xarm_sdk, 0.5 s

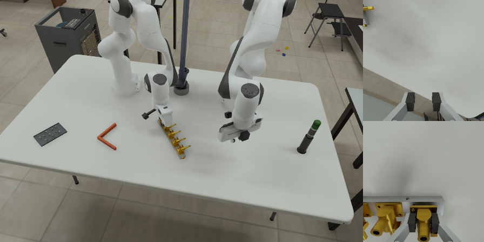R 319 -52 42, 0 -1 -100, -79 -61 1, 21. L 510 348 191, 0 0 -100, -57 82 0, 26. Camera 1295 226 1075, -69 -12 -72, -19 98 2
right.set_servo_cartesian([319.5, -52.5, 41.7, 179.7, -0.2, -52.3])
right.set_gripper_position(228)
left.set_servo_cartesian([510.1, 347.8, 190.9, -179.8, -0.1, -145.2])
left.set_gripper_position(280)

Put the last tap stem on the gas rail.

right.set_servo_cartesian([319.2, -52.7, 36.1, 179.7, -0.2, -52.3])
right.set_gripper_position(5)
